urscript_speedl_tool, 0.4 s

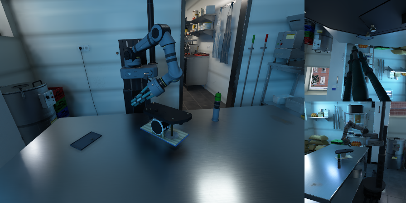R -127 336 825, -83 56 2, 42 64 -65, 18. Base. Camera 512, -2 37 93, 100 5 0

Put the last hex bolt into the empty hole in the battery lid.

speedl(in_tool([-0.040, 0.010, 0.098, 0.26, 0.86, 1.27]), a=5)
rq_move(144)
set_base([0.000, 0.000, 0.000])
